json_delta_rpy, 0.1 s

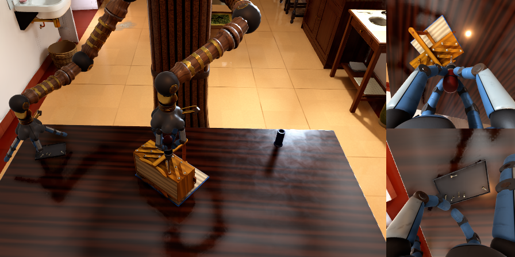R 558 -701 814, 0 0 -100, 77 63 0, 10, tips 0 -15 162, 143 0 160, 0 15 163, -146 0 158. L 805 -27 1098, -3 -2 -100, 48 87 -3, 28, tips 0 23 177, 23 0 177, 1 -24 178, -23 -1 177. Base. Camera 1720 48 1982, -75 2 -66, 1 100 2

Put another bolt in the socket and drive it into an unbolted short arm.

{"left": {"position": {"x": -0.2, "y": 0.0, "z": 1.3}, "grip": 0.06}}
